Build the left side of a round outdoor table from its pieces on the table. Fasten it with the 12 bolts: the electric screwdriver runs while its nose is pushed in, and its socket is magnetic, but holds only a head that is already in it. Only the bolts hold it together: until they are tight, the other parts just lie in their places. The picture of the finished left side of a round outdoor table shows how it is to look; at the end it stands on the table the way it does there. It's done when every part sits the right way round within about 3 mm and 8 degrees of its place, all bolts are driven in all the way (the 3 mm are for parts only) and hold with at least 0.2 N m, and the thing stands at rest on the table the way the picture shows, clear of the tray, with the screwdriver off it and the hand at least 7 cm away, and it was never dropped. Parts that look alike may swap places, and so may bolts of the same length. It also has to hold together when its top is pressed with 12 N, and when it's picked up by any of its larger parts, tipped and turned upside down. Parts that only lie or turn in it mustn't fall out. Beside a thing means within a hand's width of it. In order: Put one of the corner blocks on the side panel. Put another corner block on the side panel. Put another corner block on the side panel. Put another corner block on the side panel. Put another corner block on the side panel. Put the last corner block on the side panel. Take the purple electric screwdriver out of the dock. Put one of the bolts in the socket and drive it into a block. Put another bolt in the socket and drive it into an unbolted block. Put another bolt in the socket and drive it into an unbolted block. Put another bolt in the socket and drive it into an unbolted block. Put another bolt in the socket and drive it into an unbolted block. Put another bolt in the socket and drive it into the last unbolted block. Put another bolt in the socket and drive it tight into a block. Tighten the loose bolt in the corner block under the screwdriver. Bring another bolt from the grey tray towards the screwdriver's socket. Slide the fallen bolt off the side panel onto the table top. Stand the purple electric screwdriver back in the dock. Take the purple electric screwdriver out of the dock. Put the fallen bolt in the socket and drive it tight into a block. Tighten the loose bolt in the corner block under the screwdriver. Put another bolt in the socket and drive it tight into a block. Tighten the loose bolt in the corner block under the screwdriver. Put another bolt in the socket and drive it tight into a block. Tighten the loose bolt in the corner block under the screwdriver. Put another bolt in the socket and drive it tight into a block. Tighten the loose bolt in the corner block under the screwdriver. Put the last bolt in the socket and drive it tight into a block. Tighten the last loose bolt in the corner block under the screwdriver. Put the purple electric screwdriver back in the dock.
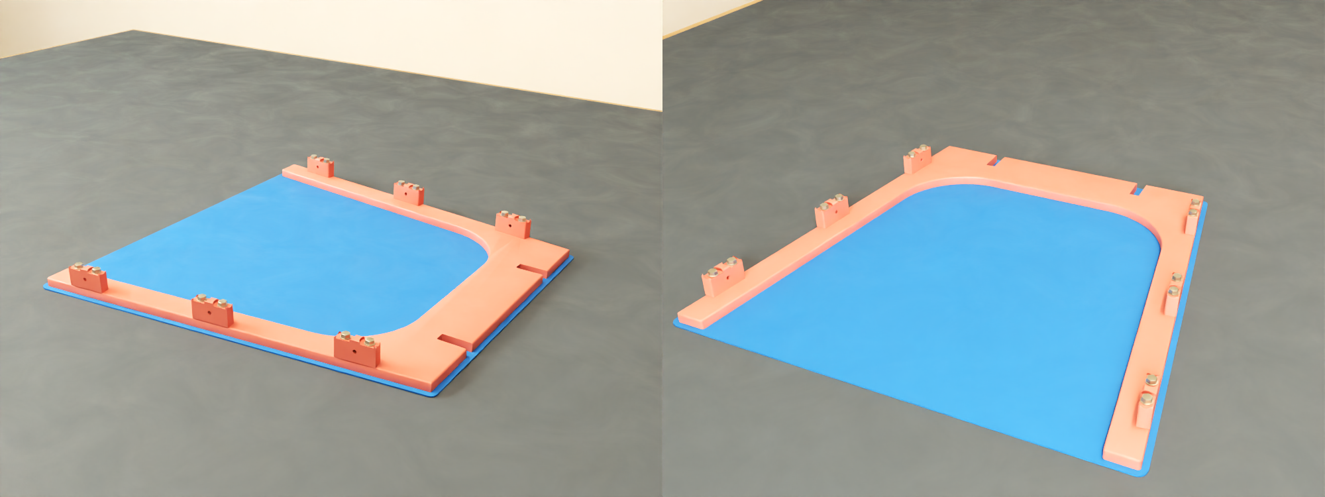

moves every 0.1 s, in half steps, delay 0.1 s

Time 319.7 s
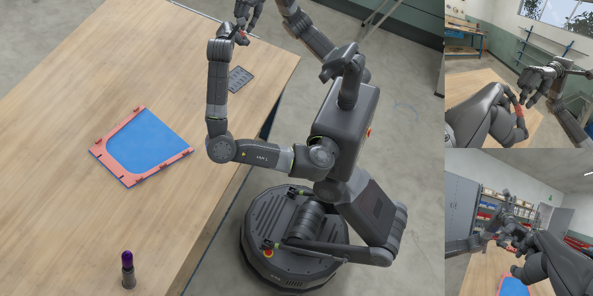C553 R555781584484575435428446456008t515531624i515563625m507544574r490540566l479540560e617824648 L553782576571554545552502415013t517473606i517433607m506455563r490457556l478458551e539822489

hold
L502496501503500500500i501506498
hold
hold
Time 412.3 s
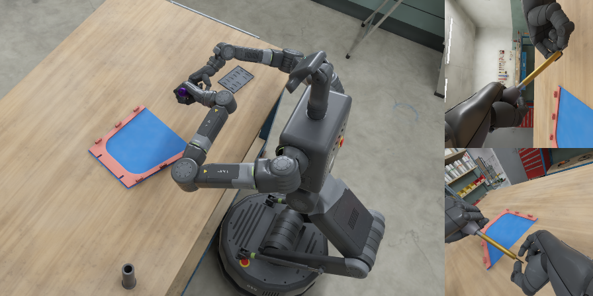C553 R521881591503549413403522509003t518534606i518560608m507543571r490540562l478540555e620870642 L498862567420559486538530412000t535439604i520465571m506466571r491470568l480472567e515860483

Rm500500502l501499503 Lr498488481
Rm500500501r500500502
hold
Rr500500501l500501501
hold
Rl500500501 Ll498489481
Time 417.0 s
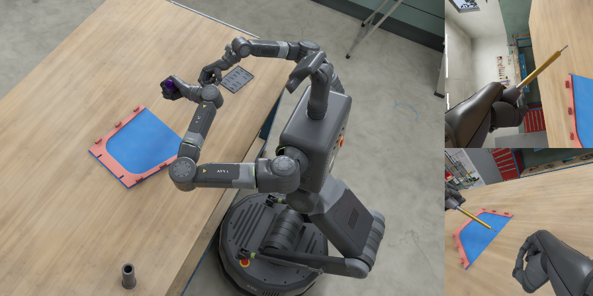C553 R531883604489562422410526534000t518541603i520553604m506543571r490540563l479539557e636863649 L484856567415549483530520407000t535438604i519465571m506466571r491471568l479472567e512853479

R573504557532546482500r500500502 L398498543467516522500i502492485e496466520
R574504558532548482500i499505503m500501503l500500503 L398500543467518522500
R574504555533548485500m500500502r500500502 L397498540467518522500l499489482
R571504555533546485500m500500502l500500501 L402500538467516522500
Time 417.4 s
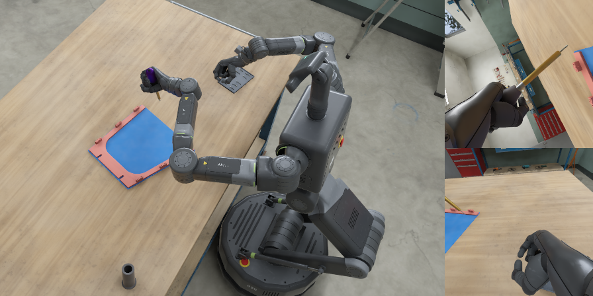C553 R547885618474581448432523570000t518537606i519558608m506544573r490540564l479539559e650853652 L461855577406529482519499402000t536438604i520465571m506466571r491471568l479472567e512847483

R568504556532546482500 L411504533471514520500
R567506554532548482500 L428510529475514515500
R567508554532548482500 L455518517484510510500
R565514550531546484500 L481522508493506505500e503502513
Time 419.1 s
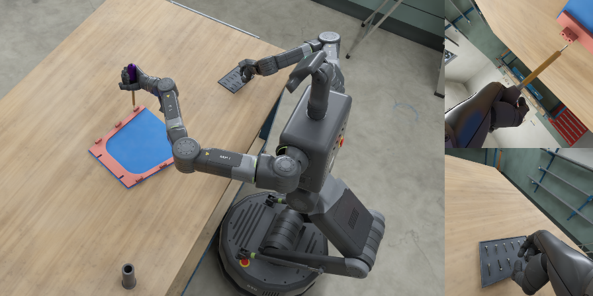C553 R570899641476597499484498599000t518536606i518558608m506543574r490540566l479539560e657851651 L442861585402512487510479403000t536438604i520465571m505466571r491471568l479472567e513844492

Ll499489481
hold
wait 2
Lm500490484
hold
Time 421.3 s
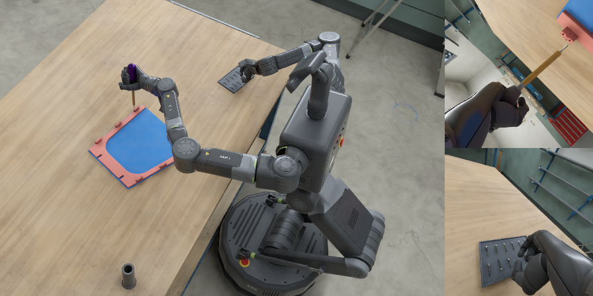C553 R570899641476597499484498599000t518536606i518558608m506543574r490540566l479539560e657851651 L442861585402512487510479403000t535438604i519465571m505466571r491471568l479472567e513844492

Ll499489481
L504498498i501491485
L508498499502500501500
L513498500
L510498500502500501500
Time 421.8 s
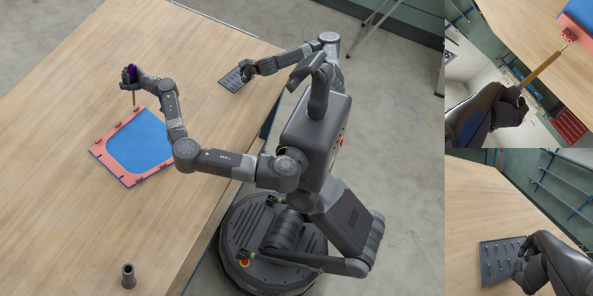C553 R570899641476597499484498599000t518536606i518558608m506543574r490540566l479539560e657851651 L443862585401512487510479403000t535438603i519465571m505466571r491471568l479472567e513845492

L504498498
L501500498
L500502497
L500504497
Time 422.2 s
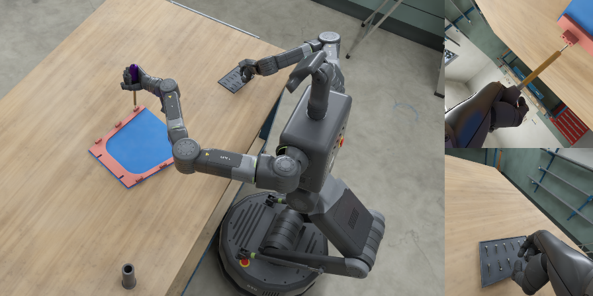C553 R571899641476597499484498599000t518536606i518558608m506543574r490540566l479539560e657851651 L444862585401510487510480403000t535438603i519465571m505466571r491471568l479472567e513845492

L503506497
L503504497i502492486
L503502497
L501502496
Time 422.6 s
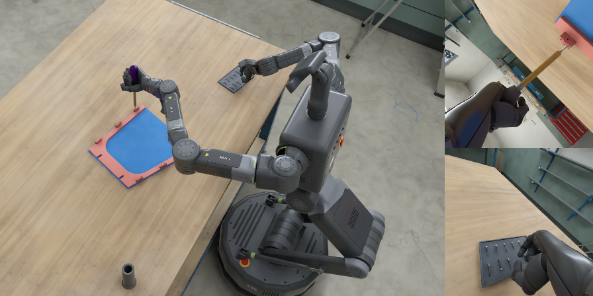C553 R570899641476597499484498599000t518536606i518558608m506543574r490540566l479539560e657851651 L444863585401511487510480403000t535438603i519465571m505466571r491471568l479472567e513846492

L501502496
L501504496
L501504496
L501504496
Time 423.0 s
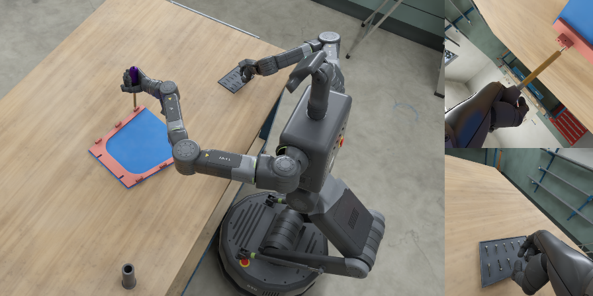C553 R570899641476597499484498599000t518536606i518558608m506543574r490540566l479539560e657851651 L444865585401510487510480403000t535438603i520465571m506466571r491471568l480472567e514847492

L501502498
L501502498r498487481
L501504498i501491486
hold
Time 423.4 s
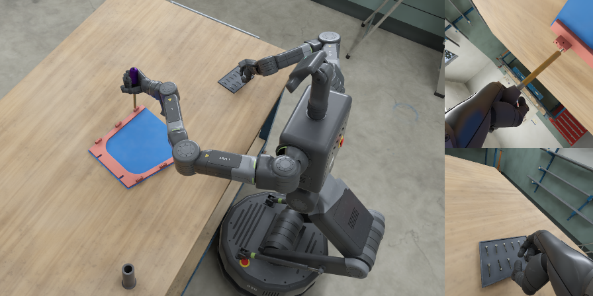C553 R570899641476597499484498599000t518536606i518558608m506543574r490540566l479539560e657851651 L444866585401511487510480403000t535438603i520465571m506466571r491471568l480472567e514848492

L501500498
L501500498
hold
L500502497
L501496498
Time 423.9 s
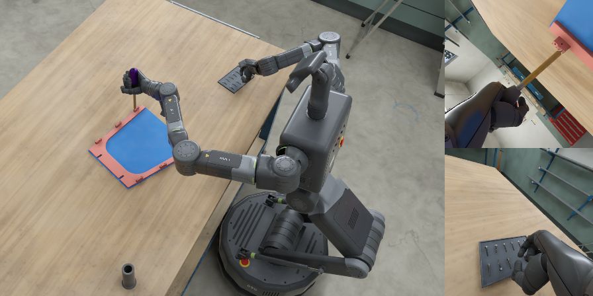C553 R571899641476597499484497599000t518536606i518558608m506543574r490540566l479539560e657851651 L444867585401511487510480403000t535438603i520465571m505466571r491471568l479472567e514848493

hold
L503496497
hold
hold
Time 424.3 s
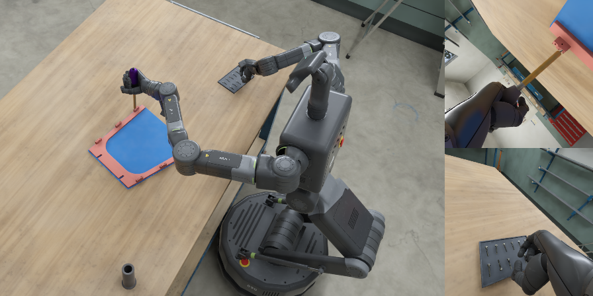C553 R570899641476597498484498599000t518536606i518558608m506543574r490540566l479539560e657851651 L444867585401511487510479403000t535438603i520465571m505466571r491471568l479472567e514848493

hold
hold
hold
L500498497
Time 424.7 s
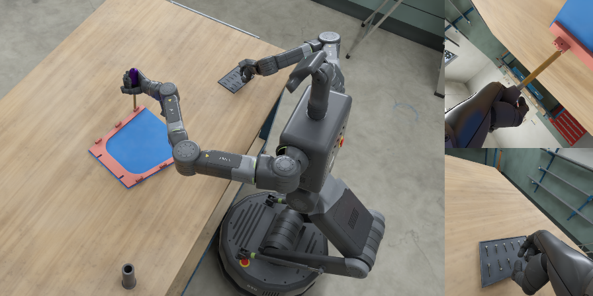C553 R570899641476597499484498599000t518536606i518558608m506543574r490540566l479539560e657851651 L444867585401511487510480403000t535438603i520465571m505466571r491471568l479472567e514848492

L500502497502500501500i501492485r499487482
L501504496500500503500
L501508496
L500508497l498490480
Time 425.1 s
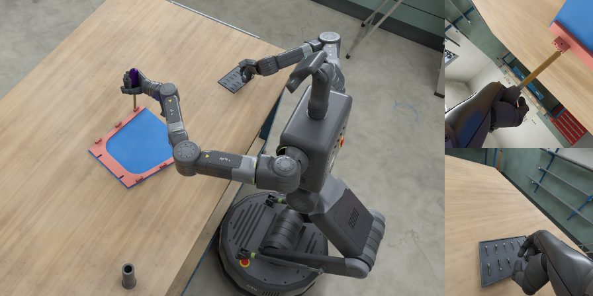C553 R571899641476597499484497599000t518536606i518558608m506543574r490540566l479539560e657851651 L444867585401510488510480403000t535438603i520465571m505466571r491471568l479472567e514849492

L498508499
L497508497
L498506496
hold
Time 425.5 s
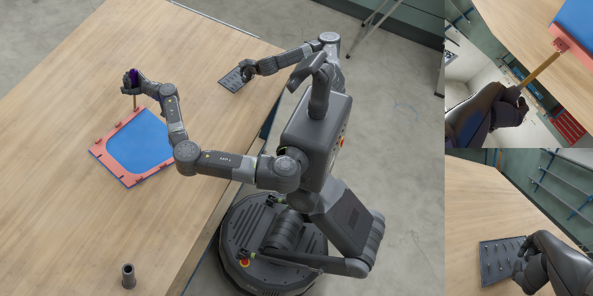C553 R571899641476597499484498599000t518536606i518558608m506543574r490540566l479539560e657851651 L444868585401510487510480403000t535438603i520465571m505466571r491471568l479472566e514849493

L501504496l499489481
hold
hold
L502506494
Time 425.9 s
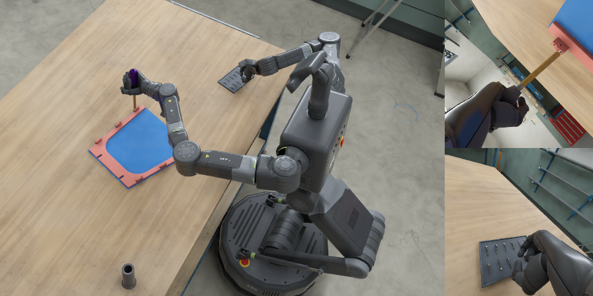C553 R571899641476597499484498599000t518536606i518558608m506543574r490540566l479539560e657851651 L444868585401511487510480403000t535438603i520465571m505466571r491471568l479472567e514849493

L504506495
hold
L501506498
hold
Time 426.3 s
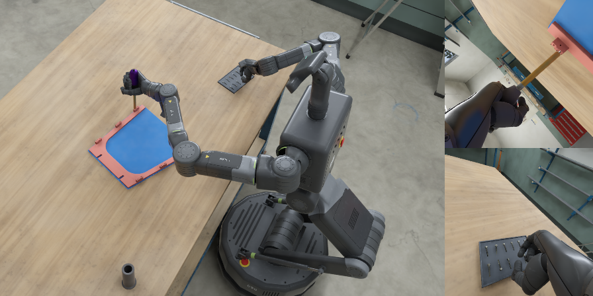C553 R571899641476597499484498599000t518536606i518558608m506543574r490540566l479539560e657851651 L444868585401510487510480403000t535438603i520465571m505466571r491471568l479472567e514849492

L501504498
L501504498
hold
L500504497
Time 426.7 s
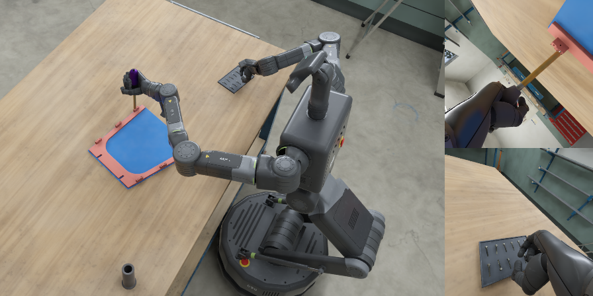C553 R571899641476597499484498599000t518536606i518558608m506543574r490540566l479539560e657851651 L444868585401510487510480403000t535438603i520465571m505466571r491471568l479472567e514849493

hold
hold
Li500491486
hold
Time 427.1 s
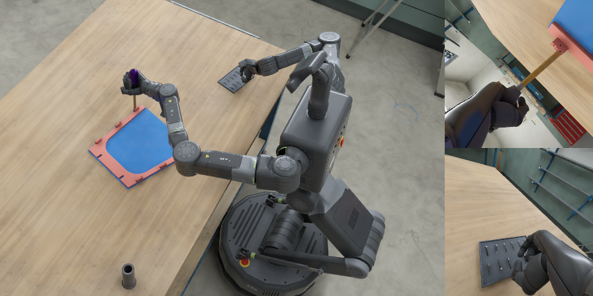C553 R571899641476597499484498599000t518536606i518558608m506543574r490540566l479539560e657851651 L444868585401510487510480403000t535438603i520465571m505466571r491471568l479472567e514849493

hold
Li501491486
hold
hold
hold
Ll499489481
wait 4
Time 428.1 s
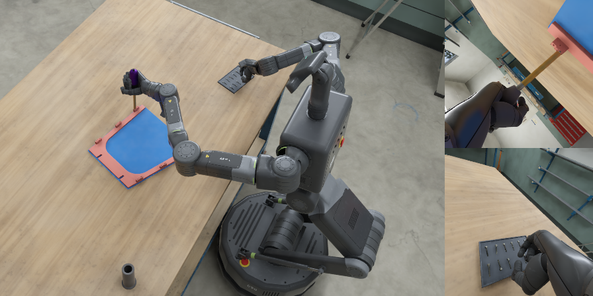C553 R571899641476597499484498599000t518536606i518558608m506543574r490540566l479539560e657851651 L444868585401510487510480403000t535438603i519465571m505466571r491471568l479472567e514849493

hold
Li502491486
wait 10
Li501491486
L501502496
L501500496499496502500
L501498496500494500500
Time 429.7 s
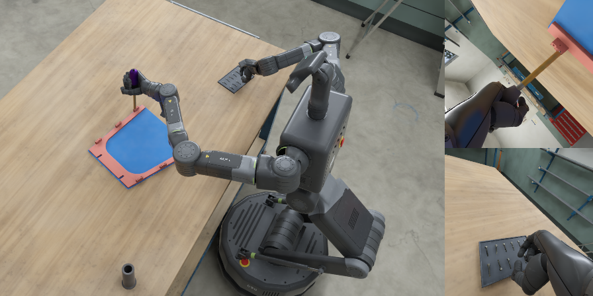C553 R571899641476597499484498599000t518536606i518558608m506543574r490540566l479539560e657851651 L444868585401510487510480403000t535438603i520465571m505466571r491471568l479472567e514849492

L501496496500494500500
L501494496500494500500
L503492497500496500500l499489482
L501488498
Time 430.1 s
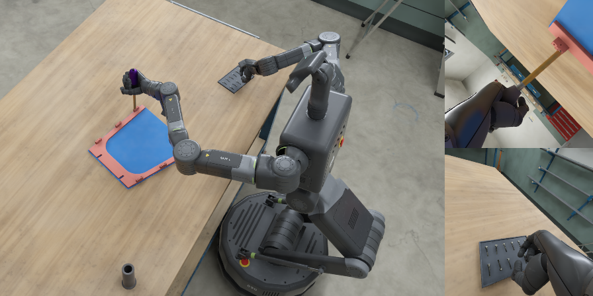C553 R570899641476597499484498599000t518536606i518558608m506543574r490540566l479539560e657851651 L444868584402511483515480403000t535438603i520465571m505466571r491471568l479472567e514849494

L501486498r498488481
L503484497
hold
L501494496
